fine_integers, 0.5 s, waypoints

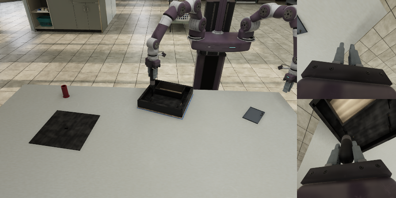R 401 -499 189, -1 0 -100, 67 74 0, 35. L 420 398 122, 1 0 -100, -50 87 -1, 18. Base. Camera 1685 -453 877, -82 -5 -56, -6 100 0
40079,-49913,18851,-11287,-29254,38,3480,42038,39760,12158,-8126,30289,-79,1766,0,0,0

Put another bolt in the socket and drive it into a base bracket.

40072,-49901,18458,-11246,-29282,20,2490,42054,39711,12192,-8125,30289,-73,1766,4,-15,-2
